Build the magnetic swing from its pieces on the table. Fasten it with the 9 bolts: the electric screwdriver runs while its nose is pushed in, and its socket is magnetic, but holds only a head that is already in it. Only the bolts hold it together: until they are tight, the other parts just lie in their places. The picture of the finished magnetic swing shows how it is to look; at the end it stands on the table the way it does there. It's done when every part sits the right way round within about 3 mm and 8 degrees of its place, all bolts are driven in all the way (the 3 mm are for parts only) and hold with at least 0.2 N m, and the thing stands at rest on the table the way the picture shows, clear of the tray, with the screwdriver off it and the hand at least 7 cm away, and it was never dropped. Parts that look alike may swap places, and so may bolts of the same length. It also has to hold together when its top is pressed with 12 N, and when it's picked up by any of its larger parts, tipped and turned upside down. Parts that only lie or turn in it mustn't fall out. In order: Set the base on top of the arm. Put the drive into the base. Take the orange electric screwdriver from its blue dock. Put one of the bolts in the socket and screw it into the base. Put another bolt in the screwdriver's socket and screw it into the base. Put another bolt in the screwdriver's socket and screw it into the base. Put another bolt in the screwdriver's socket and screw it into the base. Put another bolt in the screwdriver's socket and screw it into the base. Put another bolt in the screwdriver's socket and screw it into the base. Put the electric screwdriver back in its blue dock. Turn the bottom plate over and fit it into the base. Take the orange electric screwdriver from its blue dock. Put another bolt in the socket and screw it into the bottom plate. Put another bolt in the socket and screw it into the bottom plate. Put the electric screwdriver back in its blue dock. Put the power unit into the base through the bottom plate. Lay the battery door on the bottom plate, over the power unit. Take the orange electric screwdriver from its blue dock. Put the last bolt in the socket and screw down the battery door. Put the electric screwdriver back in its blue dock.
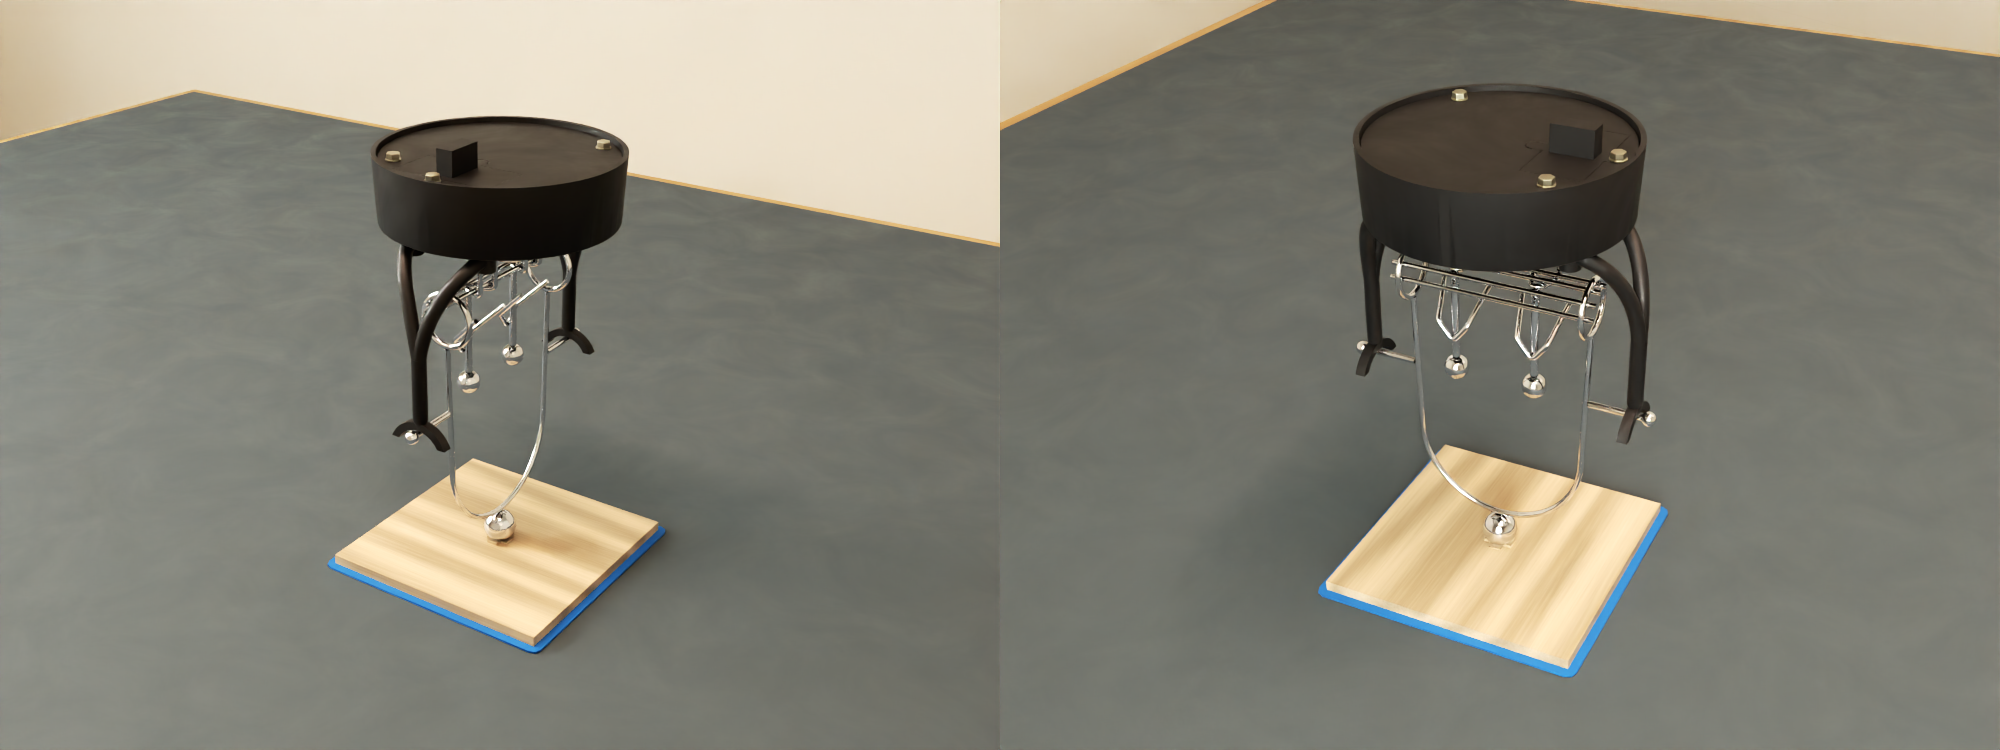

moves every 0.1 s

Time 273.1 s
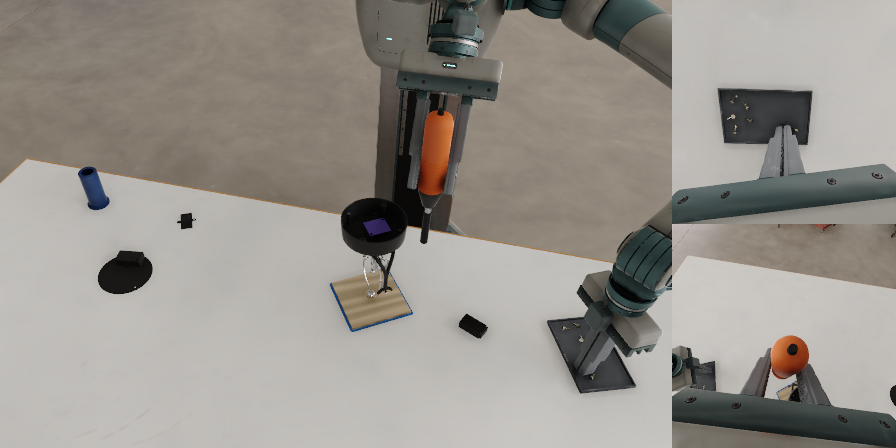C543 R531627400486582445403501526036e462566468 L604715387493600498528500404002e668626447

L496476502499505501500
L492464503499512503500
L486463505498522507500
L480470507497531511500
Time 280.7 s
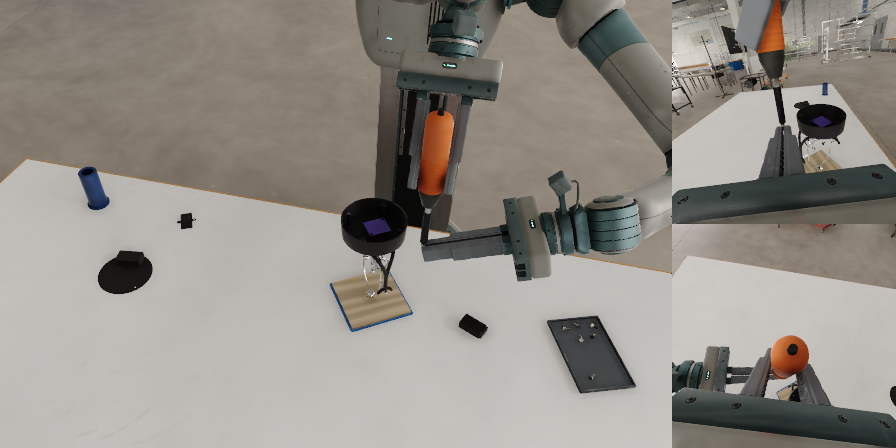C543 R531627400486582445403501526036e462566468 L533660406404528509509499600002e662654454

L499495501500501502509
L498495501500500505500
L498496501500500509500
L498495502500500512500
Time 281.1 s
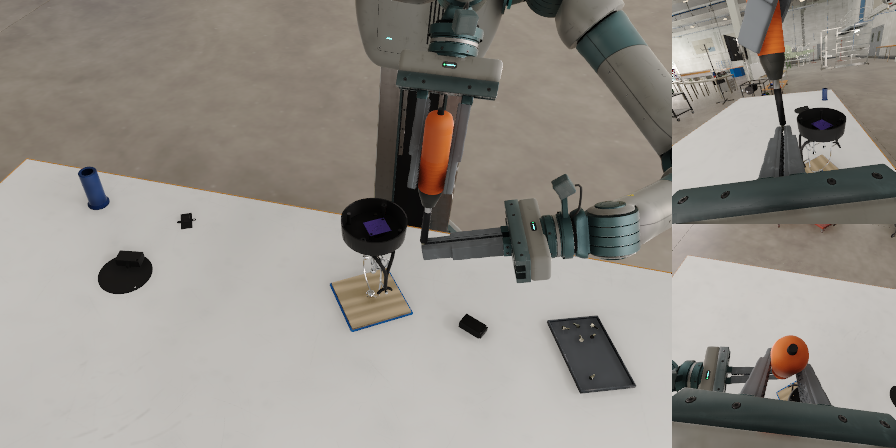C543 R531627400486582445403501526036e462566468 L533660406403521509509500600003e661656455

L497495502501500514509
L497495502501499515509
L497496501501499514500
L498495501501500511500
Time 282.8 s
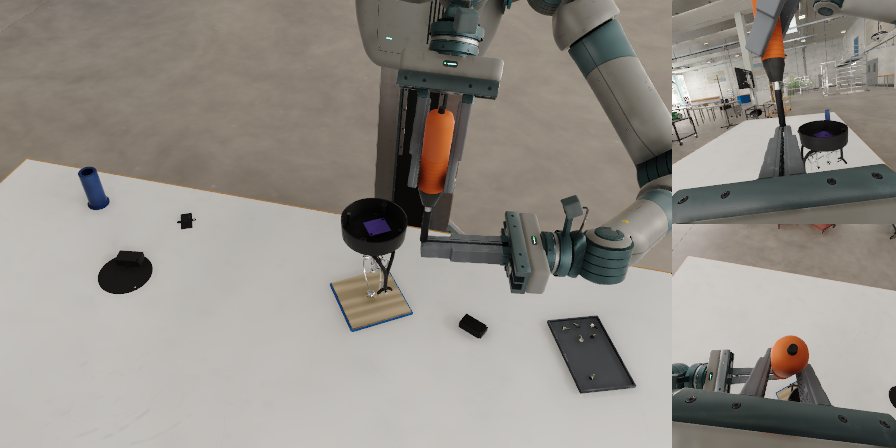C543 R531626400486582445403500526036e462565468 L532658406400501509509500600003e656669462

hold
hold
hold
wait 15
L499499501500500501514
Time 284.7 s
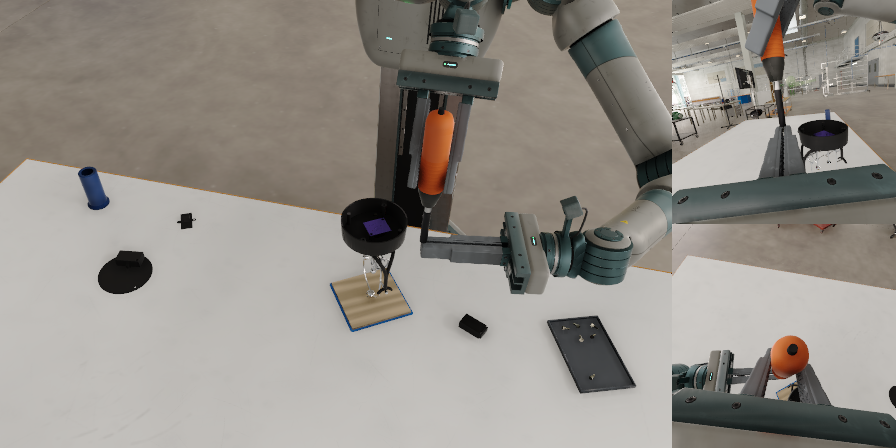C543 R531626400486582445403500526036e462566468 L532658406400501509509500600003e656669462

L499499501500500501509
L499499502
hold
L500500502
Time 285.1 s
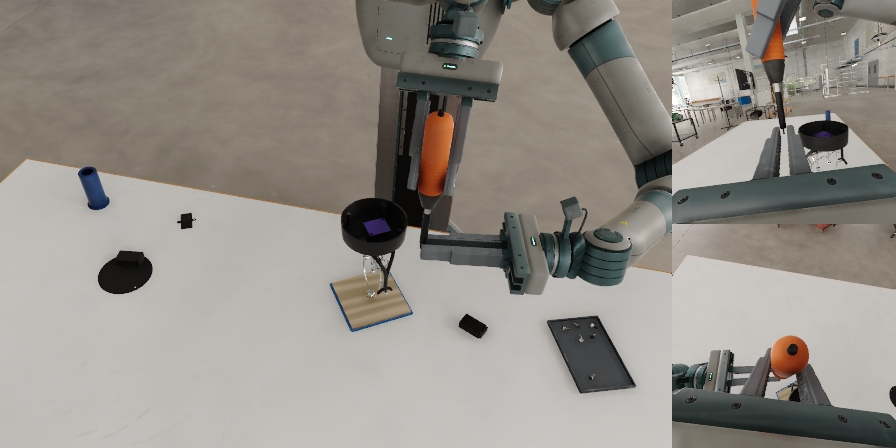C543 R531627400486582445403500526036e462566468 L532658406400500509509500600012e656670462

L502504501500500499500
L504509501500500498500
L506512501499500497500
L506512501499500497500
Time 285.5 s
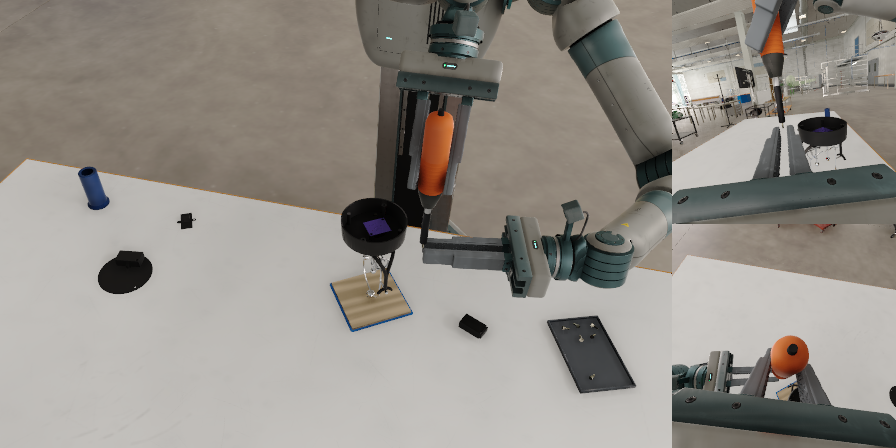C543 R531627400486582445403500526036e462566468 L534661406400501509509499600012e657670463

L504508501
hold
L500500502500500499500
L499499502
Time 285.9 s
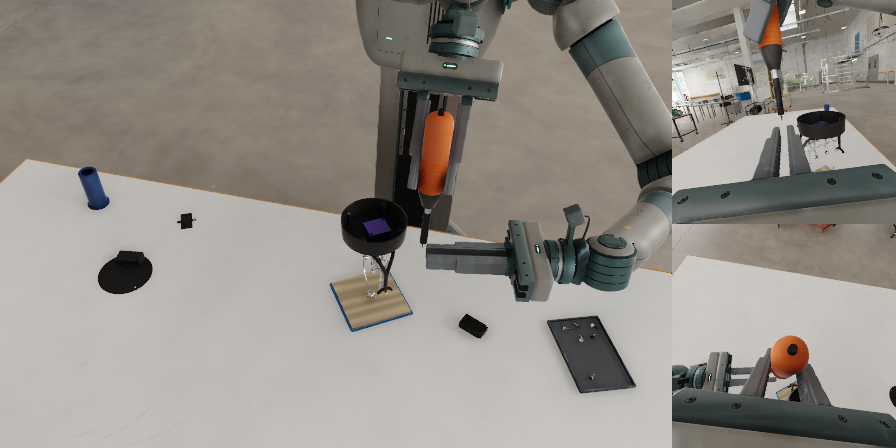C543 R531627400486582445403500526036e462566468 L535663406400503509509500600012e657670463

hold
hold
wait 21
R499496503 L499499503500500500503
R497491505 L497498508e502498500
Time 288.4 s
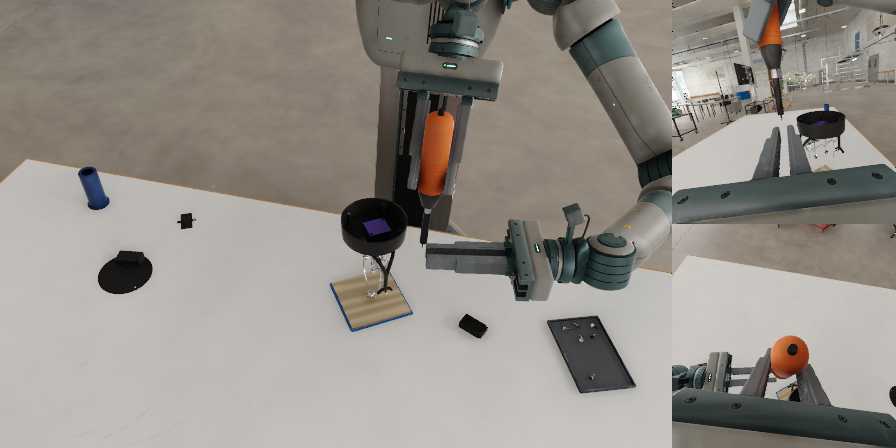C543 R531627400486582445403500526036e462566468 L535663406400504509509500600015e657669463

R493487510 L495497515500500500494
R484488522 L492496524
R473492534 L489495532500500500497
R465496544 L486494536
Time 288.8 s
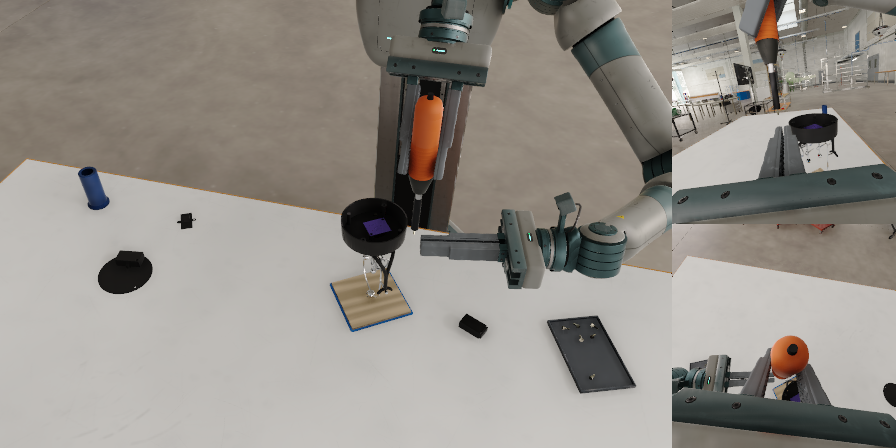C543 R526624406486582445403500526036e456563471 L533663413400504509509500600003e660669465

R461498548501500500500 L484494537500500500495
R460498549 L486494533
R462500547 L489496529
R467510540 L492499521
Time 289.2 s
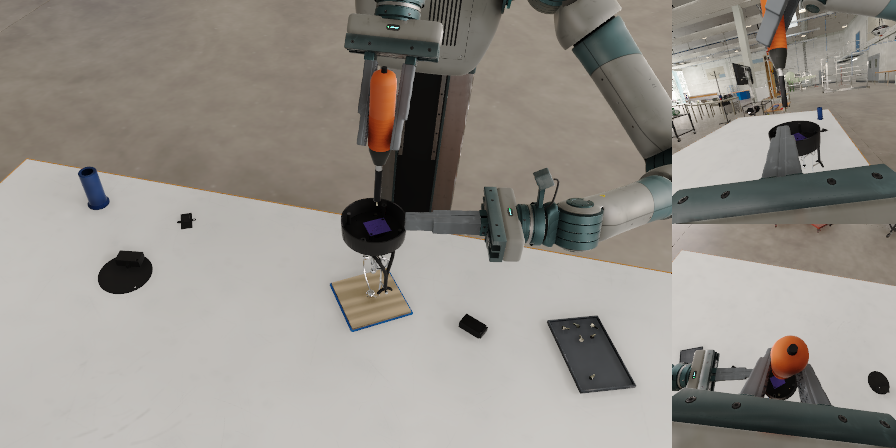C543 R513623422486582445403501525036e441561479 L528661424400504509509500600000e663669467

R475523532e474510512 L495502514
R485532519 L497504507
R494534509 L499505503
R499527504
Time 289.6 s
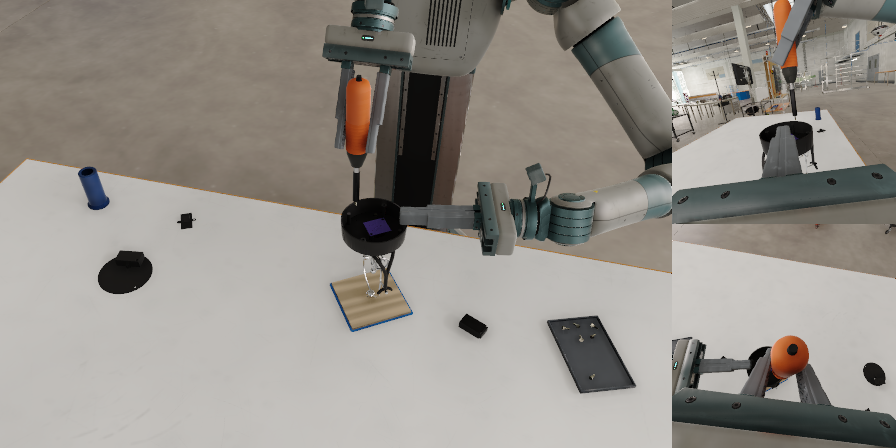C543 R506633430486582445403500526036e434566481 L526662428400504509509499600000e663670468

R500519503 L500501502
R500510502
R500506502
R500503501 L500501502
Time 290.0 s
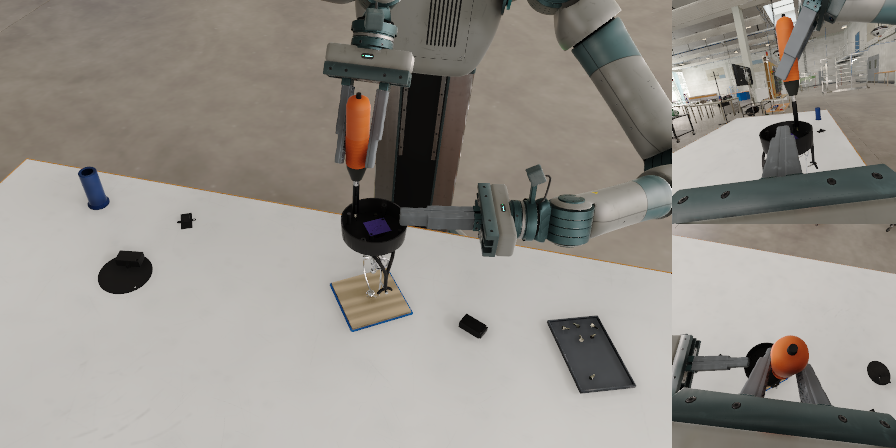C543 R506639430486582445403500526036e434569479 L526662428400503509509500600000e663671469

hold
hold
hold
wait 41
R499499502
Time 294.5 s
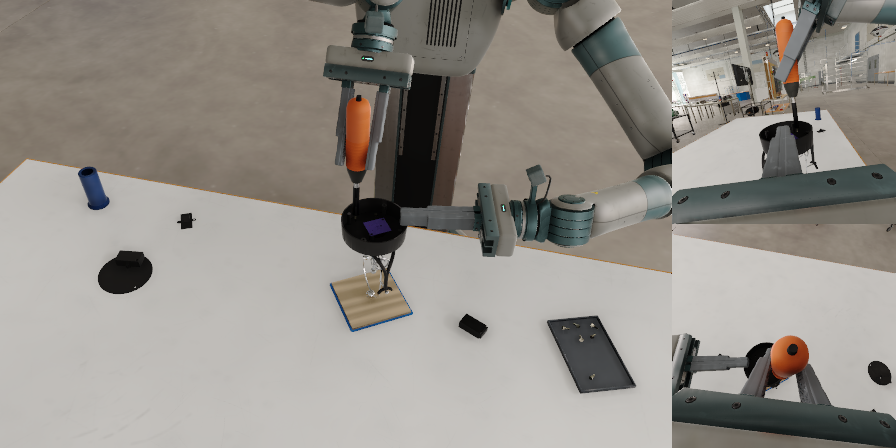C543 R506640430486583445403500526036e434570479 L527662428400503509509500600000e663671469

R499502502
R499503503
R500503502
R500502502
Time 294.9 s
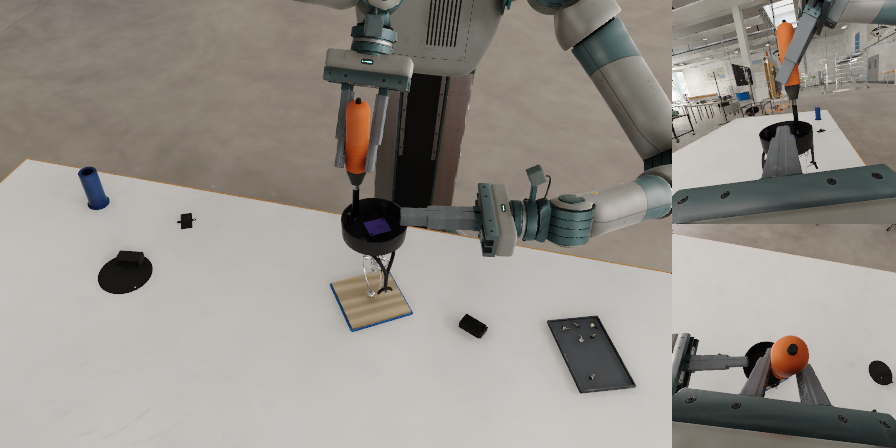C543 R506641430486582445403500526036e434571479 L527662428400503509509500600000e663671469

R499501502
hold
hold
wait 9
R499499501
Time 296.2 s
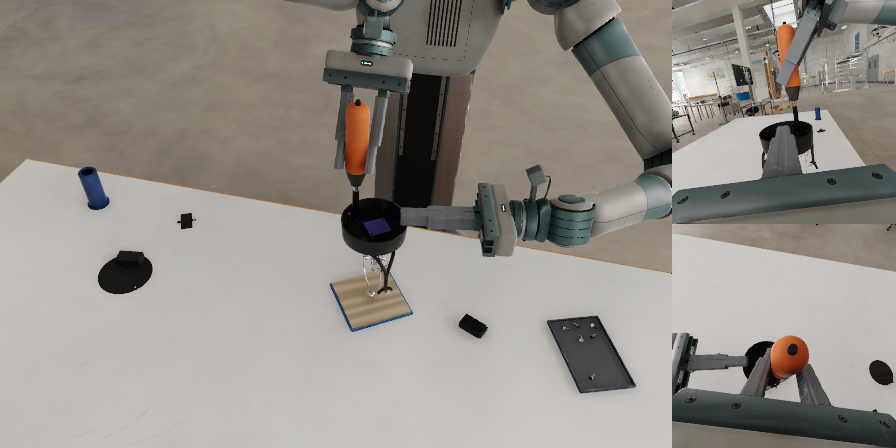C543 R506642431486583445403500526036e434571479 L527662428400503509509500600000e663671469

R500500501
R500501502
R500502502
R499502501
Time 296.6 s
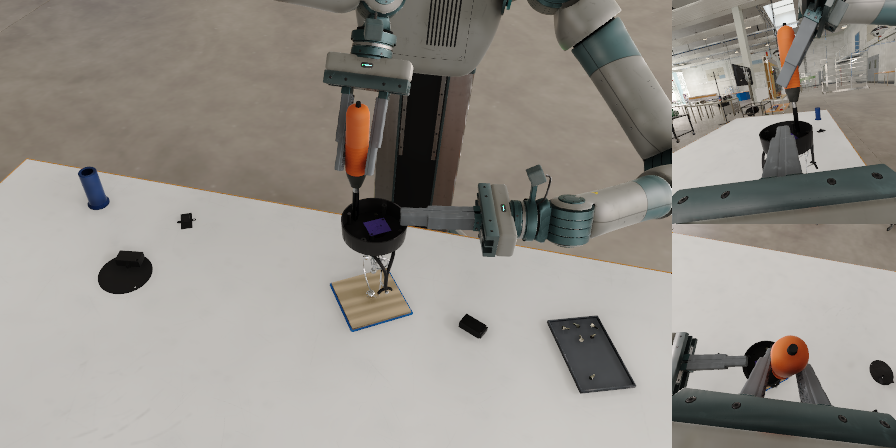C543 R506643431486582445403500526036e434572478 L527662428400503509509500600000e663671469

R499503501
R499504501
hold
R499503501
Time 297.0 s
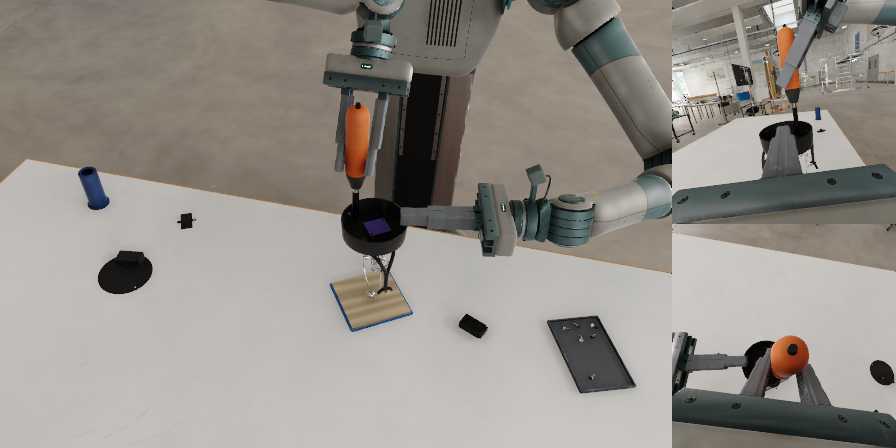C543 R506643430486582445403500526036e434572478 L527662428400503509509500600000e663671469

hold
hold
hold
hold
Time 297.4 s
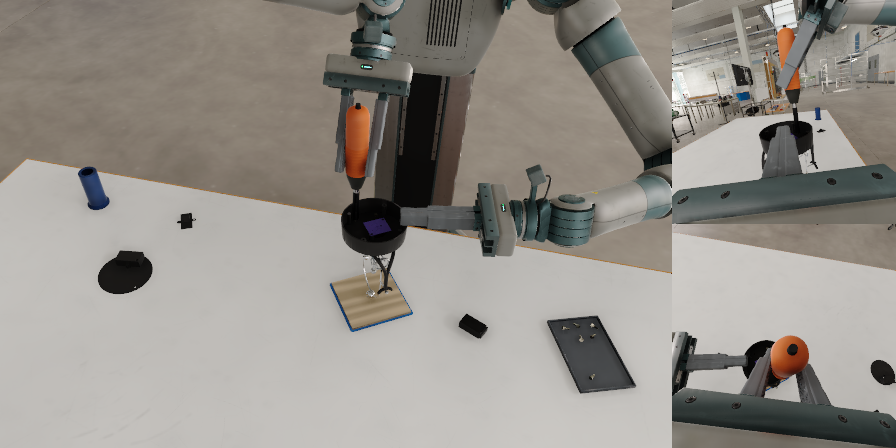C543 R506643431486583445403500526036e434572478 L527662428400503509509500600000e663671469

hold
hold
hold
hold
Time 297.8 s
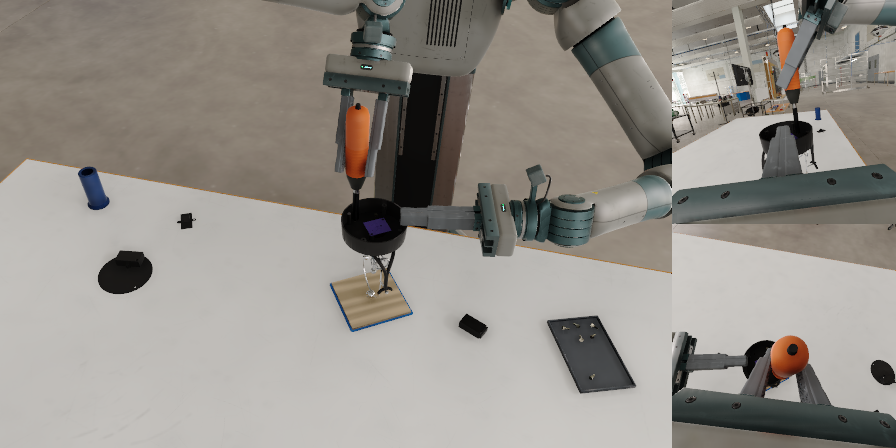C543 R506643431486583445403500526036e434573478 L527662428400503509509500600000e663671469

hold
hold
hold
hold
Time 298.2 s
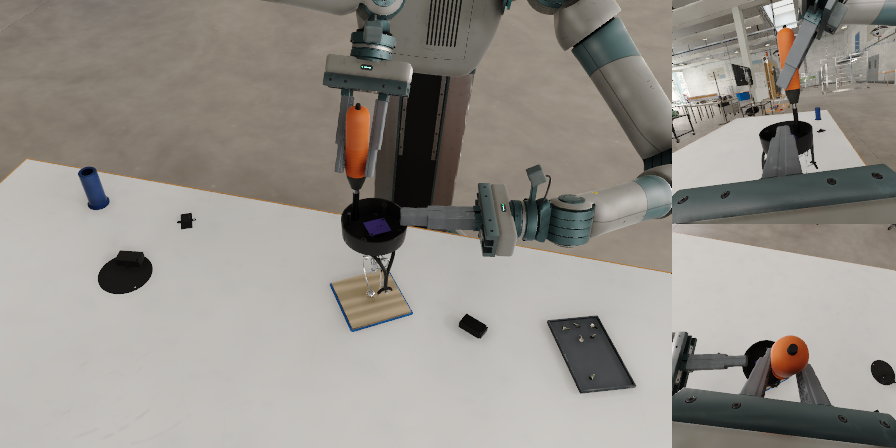C543 R506643431486583445403500526036e434573478 L527662428400503509509500600000e663671469

hold
hold
hold
hold
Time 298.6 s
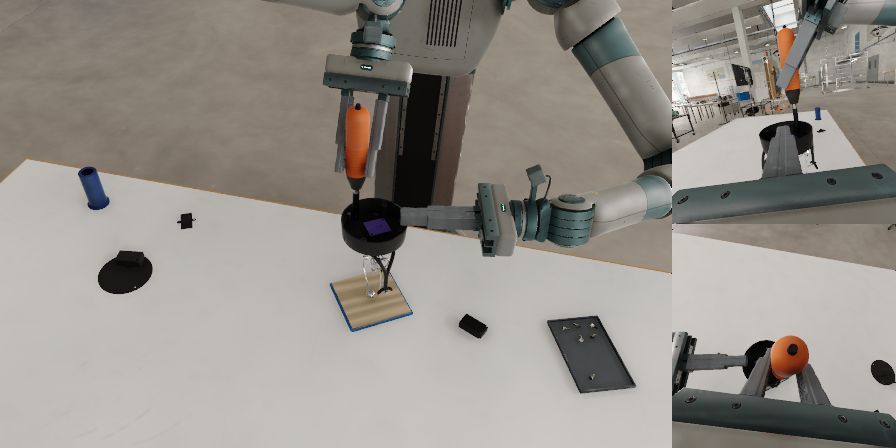C543 R506643431486583445403500526036e434573478 L527662428400503509509500600000e663671469

R499502501
hold
hold
R499502501500500500500
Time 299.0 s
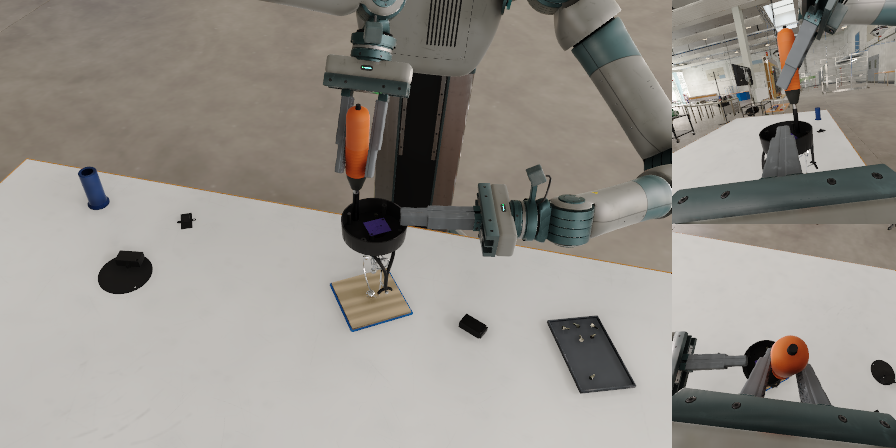C543 R506644430486583445403500526036e434573478 L527662428400503509509500600000e663671469

hold
hold
hold
R499502501
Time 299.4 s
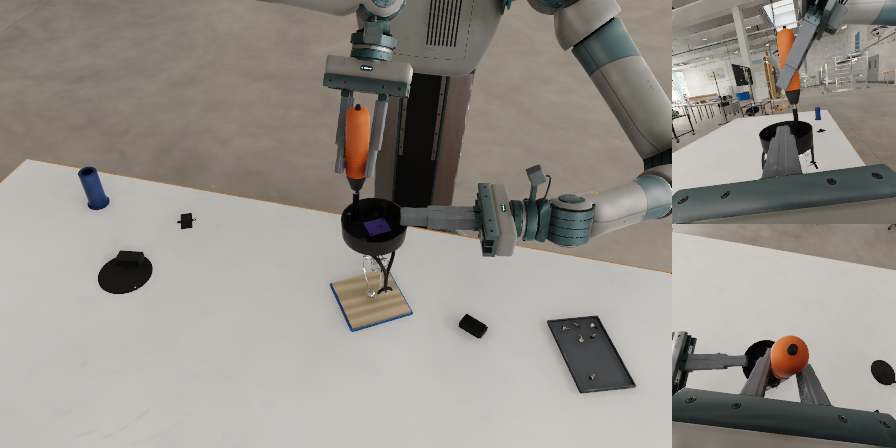C543 R506644430486583445403500525036e434573478 L527662428400503509509500600000e663671469

R499503501
hold
hold
hold
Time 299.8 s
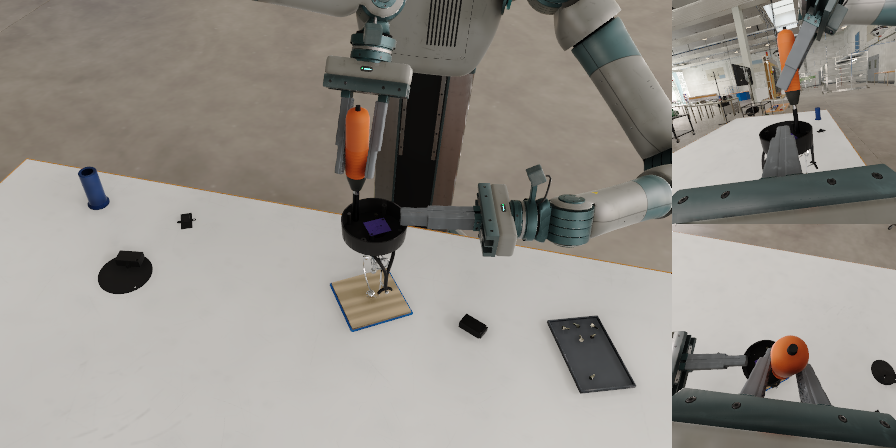C543 R506644430486583445403500526036e434573478 L527662428400503509509500600000e663671469

hold
hold
hold
hold
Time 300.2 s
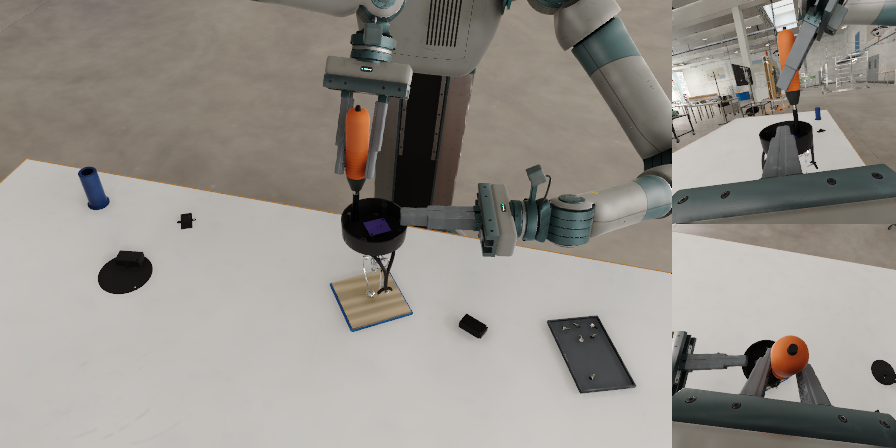C543 R506644430486583445403500526036e434573478 L527662428400503509509500600000e663671469

hold
R499502501
hold
hold
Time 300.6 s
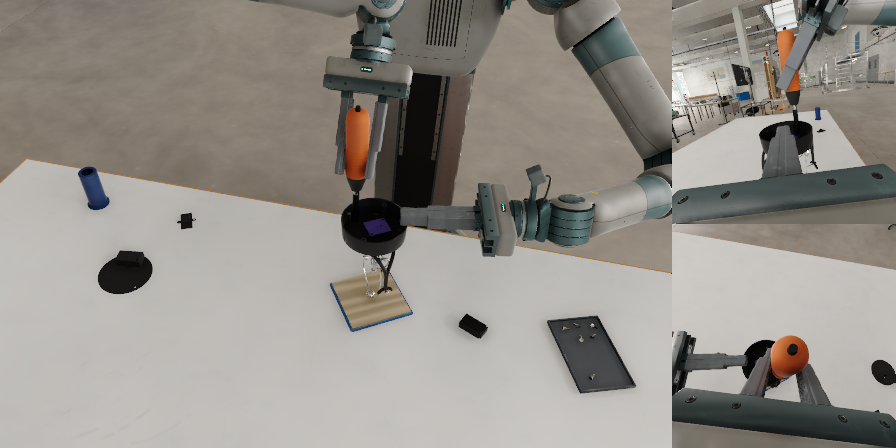C543 R506644430486583445403500525036e434573478 L527662428400503509509500600000e663671469

hold
hold
R499502501
hold
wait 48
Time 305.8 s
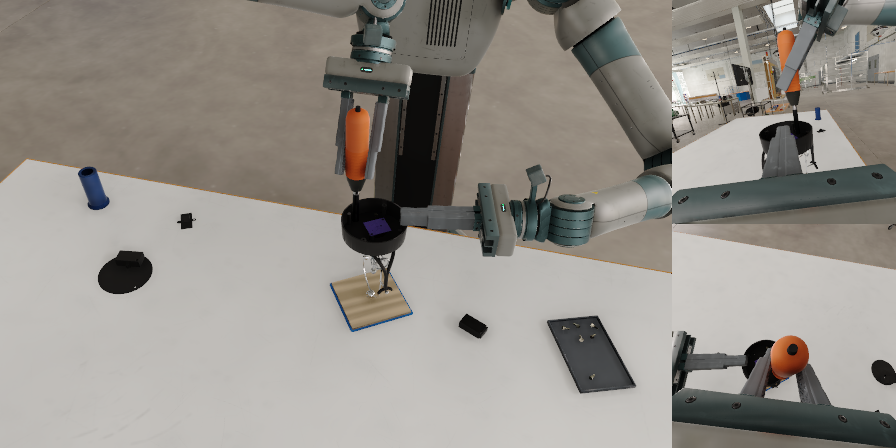C543 R506644430486583445403500526036e434573478 L527662428400503509509500600000e663671469

hold
hold
hold
hold
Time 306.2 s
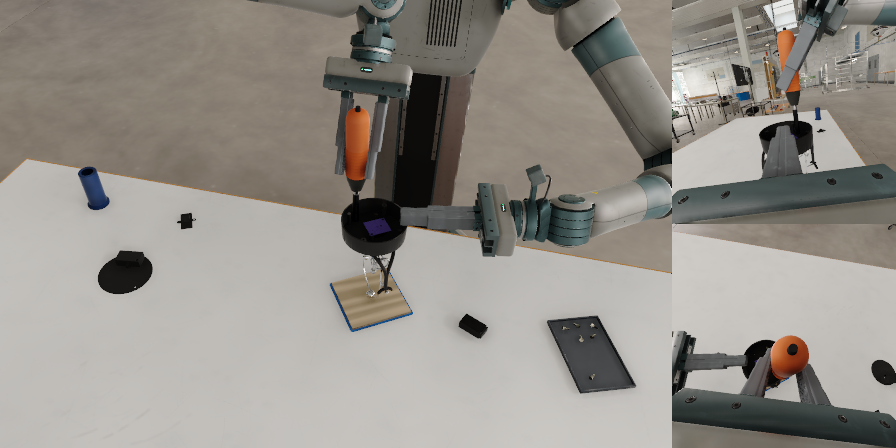C543 R506644430486583445403500526036e434573478 L527662428400503509509500600000e663671469

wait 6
L500501502
R499501501 L500502502
R499500501
R499499501
R499498501
R499496501
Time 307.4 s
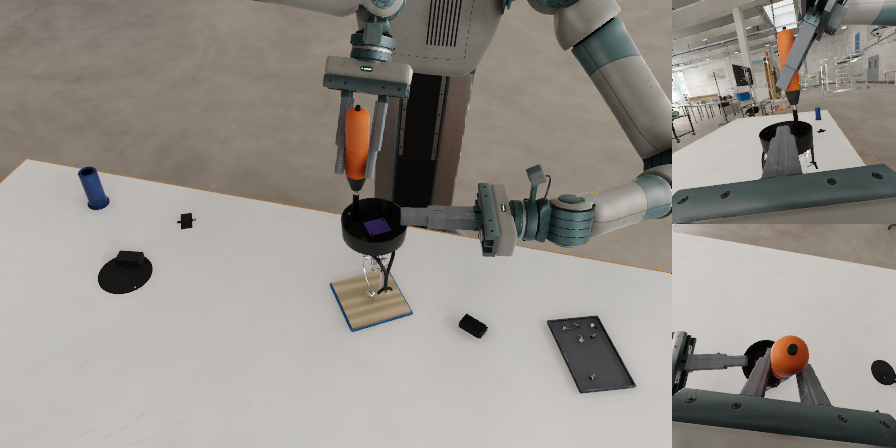C543 R506644430486583446403500525036e434573478 L527662428400503509509500600000e663671469

R499495501
R499493501
R499487501
R499481501
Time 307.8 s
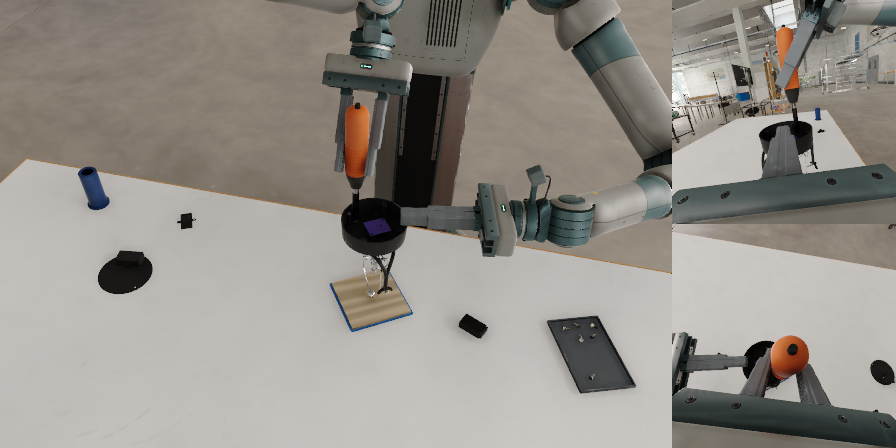C543 R506642430486583446403500526036e434572479 L527662428400503509509500600000e663671469

R499471502
R500461502e499476511 L501502501
R508458493 L505500501
R518465481 L512497500
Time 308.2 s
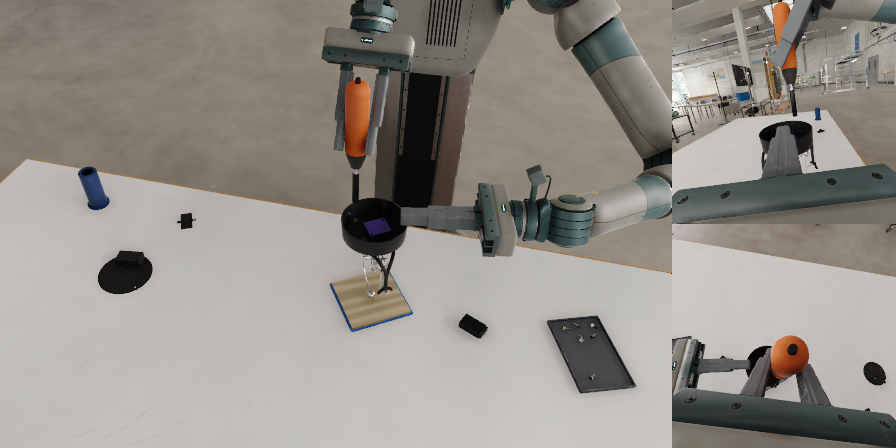C543 R506631430486583445403500526036e434564482 L527662428400503509509500600000e663671469

R529478467 L526492498500500499500
R536490458 L539488496501500497500
R539498455 L547496490504500489500
R538502455 L550509483508500479514
